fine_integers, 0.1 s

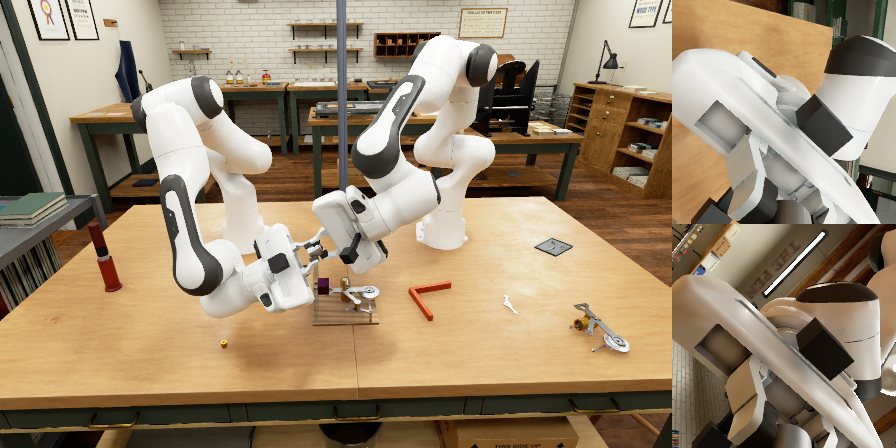R 546 -98 239, 0 87 50, -71 -35 61, 26. L 545 -74 253, 0 -87 -49, 0 -49 87, 27. Camera 1300 -54 674, -90 2 -43, 2 100 -1
54613,-9837,23932,-5045,12068,20891,2635,54532,-7422,25286,20849,12,41,2660

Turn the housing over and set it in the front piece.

54605,-9841,23956,-4954,12107,20938,4835,54535,-7422,25288,20854,21,62,9
